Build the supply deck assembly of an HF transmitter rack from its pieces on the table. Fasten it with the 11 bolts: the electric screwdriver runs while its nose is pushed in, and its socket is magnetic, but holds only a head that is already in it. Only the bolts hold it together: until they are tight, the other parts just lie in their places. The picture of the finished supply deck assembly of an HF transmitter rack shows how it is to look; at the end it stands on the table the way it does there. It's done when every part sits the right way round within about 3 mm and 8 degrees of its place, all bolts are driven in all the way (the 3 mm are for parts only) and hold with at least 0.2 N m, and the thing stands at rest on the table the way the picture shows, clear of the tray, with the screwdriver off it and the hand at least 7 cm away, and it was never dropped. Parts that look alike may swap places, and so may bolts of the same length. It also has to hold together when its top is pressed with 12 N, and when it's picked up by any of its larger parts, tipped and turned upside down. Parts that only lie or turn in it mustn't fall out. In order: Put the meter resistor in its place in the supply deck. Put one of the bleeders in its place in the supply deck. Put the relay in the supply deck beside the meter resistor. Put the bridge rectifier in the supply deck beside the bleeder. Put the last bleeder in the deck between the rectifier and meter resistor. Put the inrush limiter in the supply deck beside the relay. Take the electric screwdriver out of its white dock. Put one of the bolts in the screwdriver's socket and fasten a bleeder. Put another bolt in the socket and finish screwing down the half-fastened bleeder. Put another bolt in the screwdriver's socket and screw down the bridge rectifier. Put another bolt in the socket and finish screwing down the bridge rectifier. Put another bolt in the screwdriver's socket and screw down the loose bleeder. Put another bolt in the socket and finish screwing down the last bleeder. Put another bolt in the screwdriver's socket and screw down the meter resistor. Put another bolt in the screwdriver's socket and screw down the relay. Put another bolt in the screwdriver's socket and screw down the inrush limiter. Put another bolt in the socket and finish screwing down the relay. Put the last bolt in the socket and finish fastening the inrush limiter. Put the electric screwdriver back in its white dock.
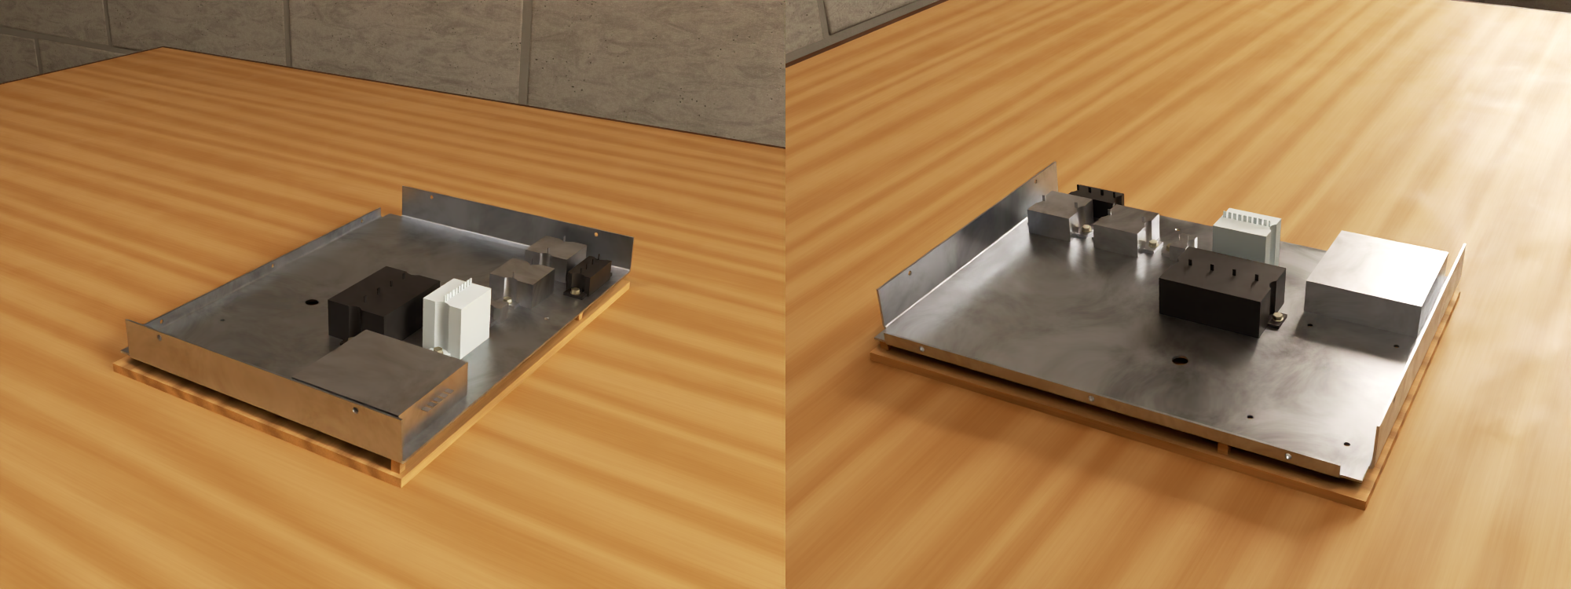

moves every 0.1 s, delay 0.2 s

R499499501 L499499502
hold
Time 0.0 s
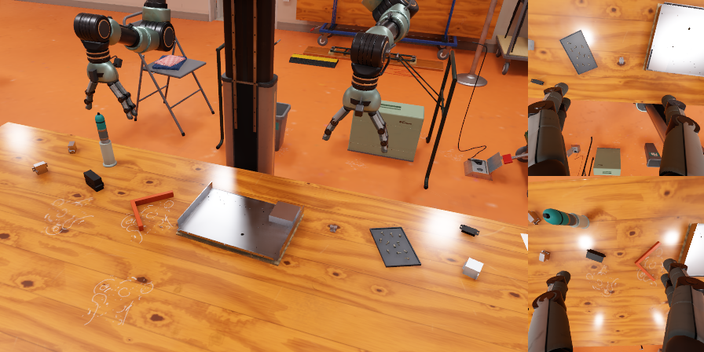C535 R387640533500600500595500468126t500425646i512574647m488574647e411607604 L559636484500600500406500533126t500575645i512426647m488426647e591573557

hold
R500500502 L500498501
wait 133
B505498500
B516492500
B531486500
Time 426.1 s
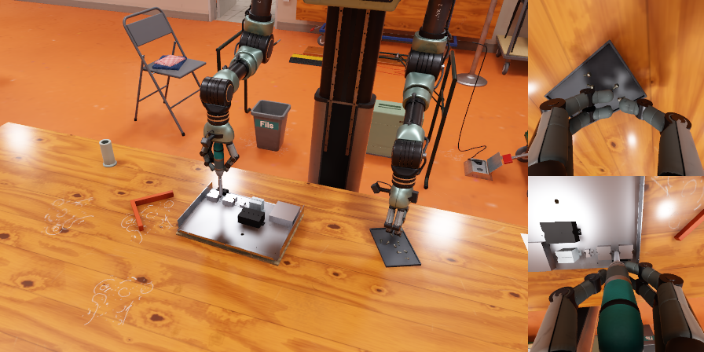C535 R469673509499600501407499537019t500482645i512519646m488516646e494608584 L595702472504599487556508582007t500513630i512489631m488489630e616608547

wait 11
R501499500
R502499500
R502500500
R501502500
R499503501
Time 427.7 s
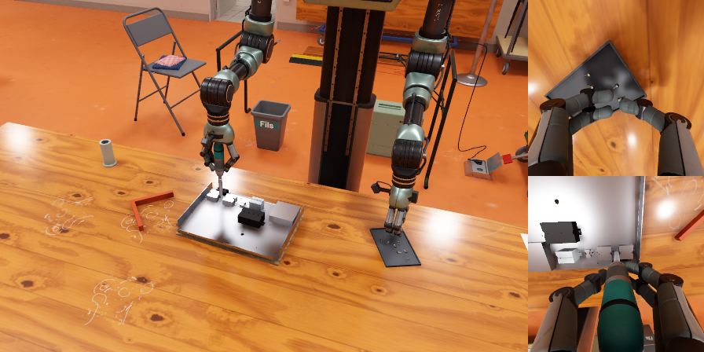C535 R469673509500600501407499537019t500482645i512519646m488516646e495608583 L595702472504599487556508582007t500513630i512489631m488489630e616608547

R498502502
hold
hold
hold
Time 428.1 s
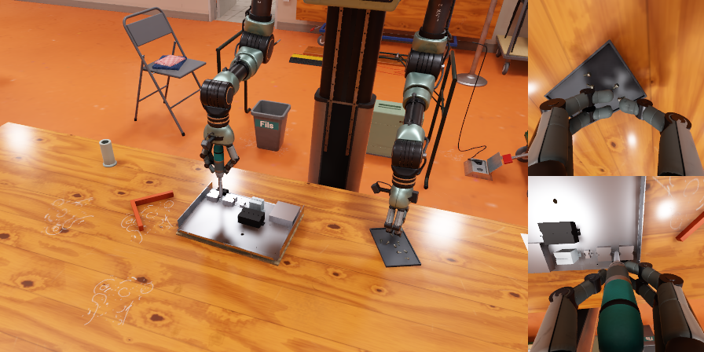C535 R469675509499600501407499537019t500482645i512519646m488516646e494608583 L595702472504599487556508582007t500513630i512489631m488489630e616608547

hold
hold
hold
hold
hold
hold
Ri500477490
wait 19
R500498501
R499498501
hold
R500499501
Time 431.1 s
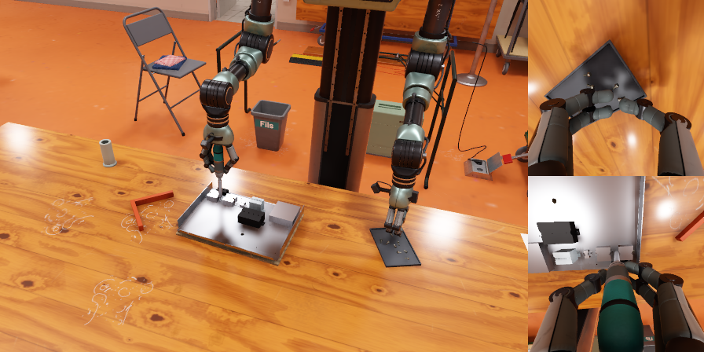C535 R468675509499600501407499537019t500482645i512519646m488516646e494608584 L595702472504599487556508582007t500513630i512489631m488489630e616608547

R500499501
hold
R500499501
R500500501
R500500501
R500500501
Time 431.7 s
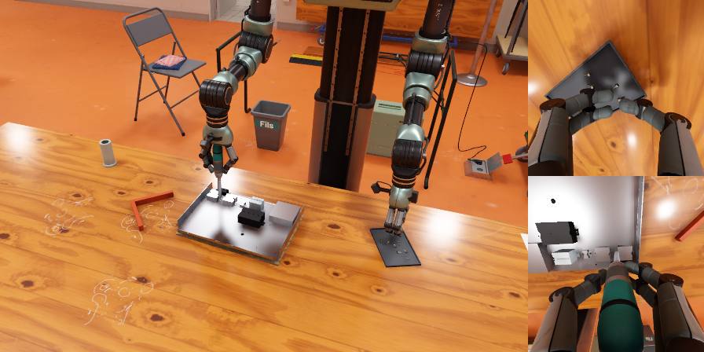C535 R468675509500600501407499537019t500482645i512519646m488516646e494608584 L595702472504599487556508582007t500513630i512489631m488489630e616608547

R500500501
R501500501
R501501501
hold
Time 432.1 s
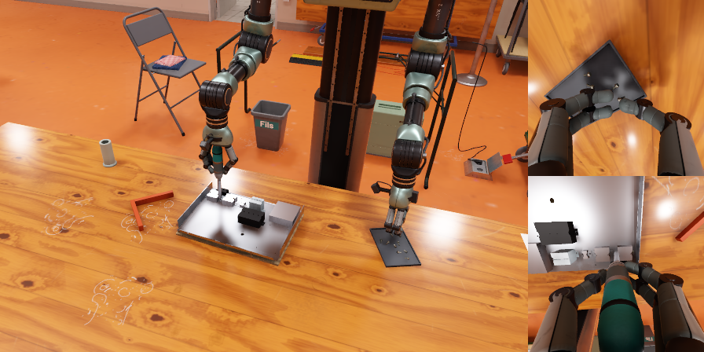C535 R468676509500600501407499537019t500482645i512519646m488516646e494608584 L595702472504599487556508582007t500513630i512489631m488489630e616608547

R500500501
hold
hold
hold
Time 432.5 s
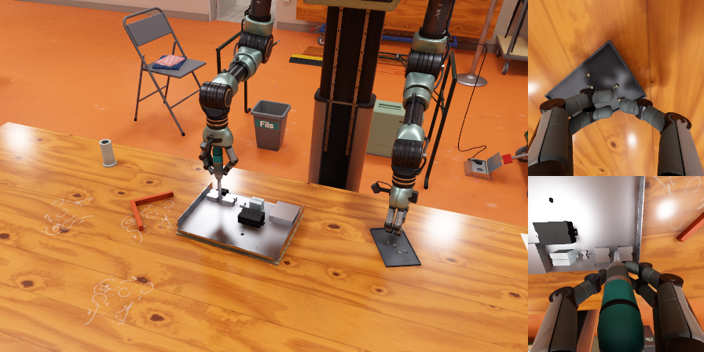C535 R468676509500600501407499537019t500482645i512519646m488516646e494608583 L595702472504599487556508582007t500513630i512489631m488489630e616608547

R501499501
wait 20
Rm500483493
hold
hold
hold
hold
hold
R500501501
R500503501
R501505501
R501505501
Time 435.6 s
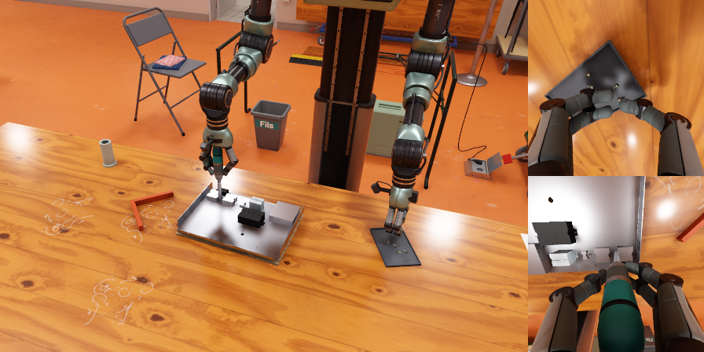C535 R468677509500600500407499537019t500482645i512519646m488516646e494608583 L595702472504599487556508582007t500513630i512489631m488489630e616608547

hold
hold
R500504502
hold
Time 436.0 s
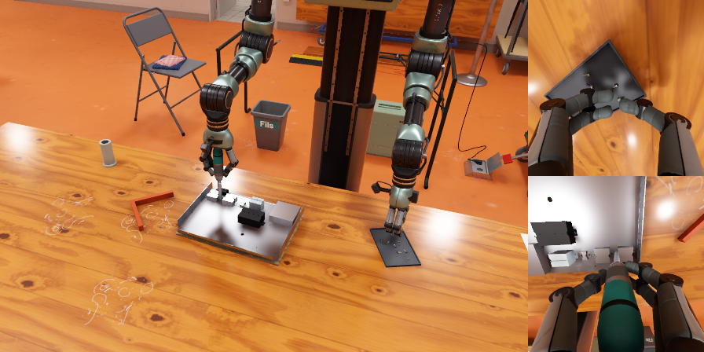C535 R468678509499600501407499537019t500482645i512519646m488516646e494608583 L595702472504599487556508582007t500513630i512489631m488489630e616608547

R500504502
R500504501
hold
R500504500
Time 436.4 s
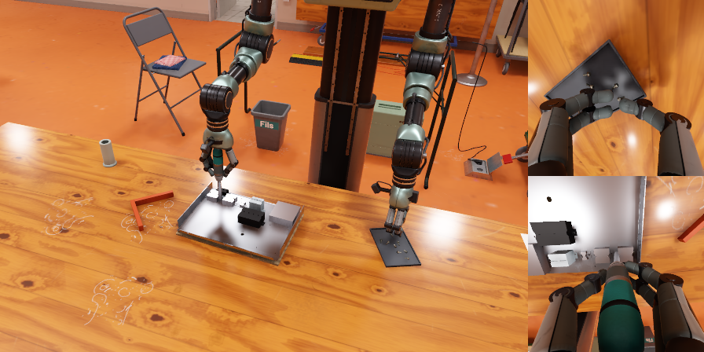C535 R468678509499600500407499537019t500482645i512519646m488516646e494608583 L595702472504599487556508582007t500513630i512489631m488489630e616608547

R501505501
hold
R501504502
R500504503
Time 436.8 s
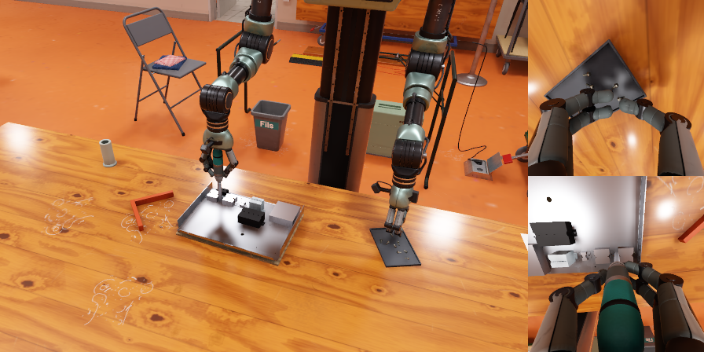C535 R468678509499600501407499537019t500482645i512519646m488516646e494608583 L595702472504599487556508582007t500513630i512489631m488489630e616608547

R500504502
R499505502
R500505501
hold
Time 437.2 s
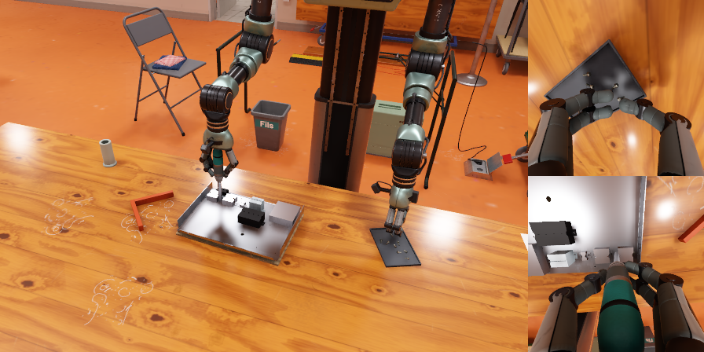C535 R468678509499600500407499537019t500482645i512519646m488516646e494608583 L595702472504599487556508582007t500513630i512489631m488489630e616608547

hold
hold
hold
hold
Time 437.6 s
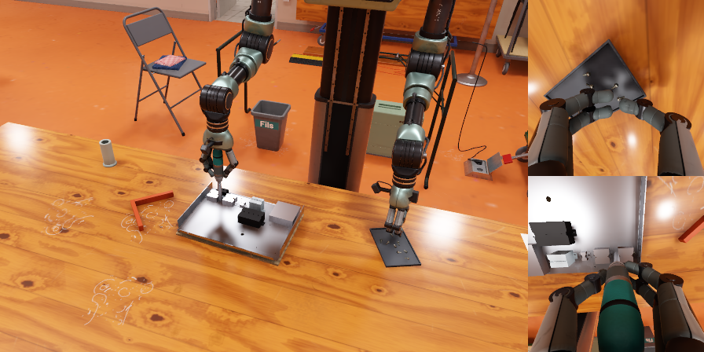C535 R468679509499600501407499537019t500482645i512519646m488516646e494608583 L595702472504599487556508582007t500513630i512489631m488489630e616608547

hold
hold
hold
hold
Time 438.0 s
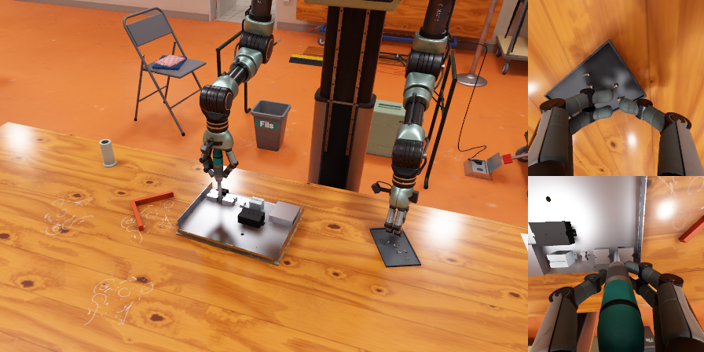C535 R468679509499600501407499537019t500482645i512519646m488516646e494608583 L595702472504599487556508582007t500513630i512489631m488489630e616608547

hold
R500504502
R500505502
hold
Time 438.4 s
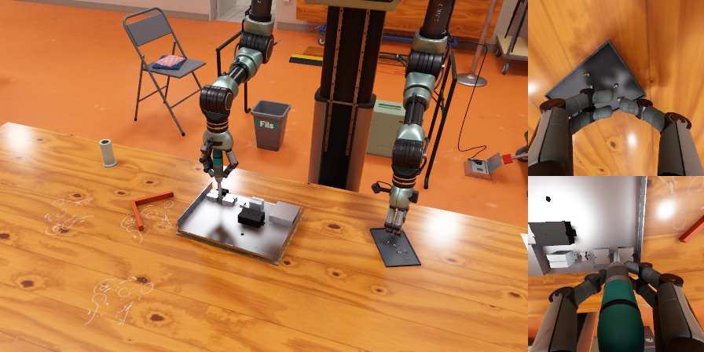C535 R468679509499600501407499537019t500482645i512519646m488516646e494608583 L595702472504599487556508582007t500513630i512489631m488489630e616608547

hold
hold
hold
hold
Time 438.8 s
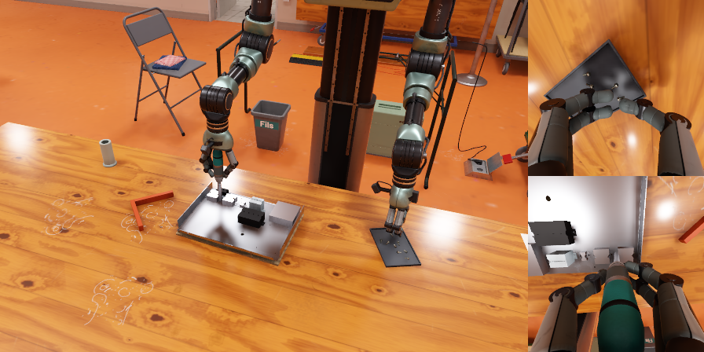C535 R468679509499600500407499536019t500482645i512519646m488516646e494608583 L595702472504599487556508582007t500513630i512489631m488489630e616608547

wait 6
R500504501
R500501501
R500498501
R500497502
R500496502
